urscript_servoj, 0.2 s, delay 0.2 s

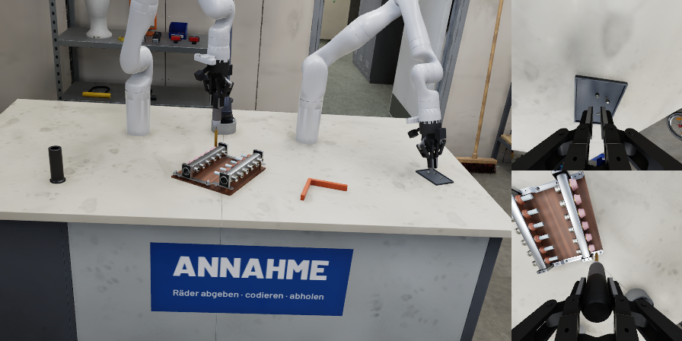R joints 56 13 0 110 0 56 -101, 261 -30 973, 0 1 -100, -71 -70 0, 31. L joints -89 46 -42 113 59 22 158, 342 738 812, 28 16 -94, -50 87 0, 11. Camera 2093 -18 1566, -90 7 -42, 4 100 7
servoj([0.9754, 0.2331, 0.0041, 1.9222, -0.0079, 0.9809, -1.7616]) # right
rq_move(161) # right
servoj([-1.5611, 0.8035, -0.7272, 1.9684, 1.0296, 0.3813, 2.7565]) # left
rq_move(222) # left

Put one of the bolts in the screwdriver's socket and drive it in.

servoj([0.9729, 0.2388, 0.0047, 1.9226, -0.0086, 0.9787, -1.7587]) # right
rq_move(253) # right
